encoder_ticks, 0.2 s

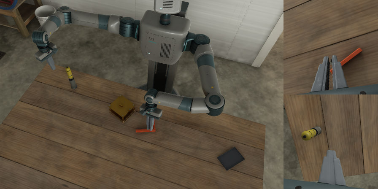R joints 105 88 -89 101 -86 106 -59, 442 -624 275, 0 0 -100, 95 -30 0, 0. L joints 89 26 -100 117 69 -87 -96, 567 85 110, 27 10 -96, -15 -98 -14, 8. Torso joints 673. Base. Camera 1236 222 1468, -54 -16 -82, -32 95 2
3248,3048,1035,3196,1066,3252,1376,0,3058,2339,912,3376,2827,1054,951,8,673,0,0,2048

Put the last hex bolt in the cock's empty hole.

3248,3048,1035,3196,1067,3252,1376,0,3071,2231,958,3236,3025,1007,860,0,673,0,0,2048
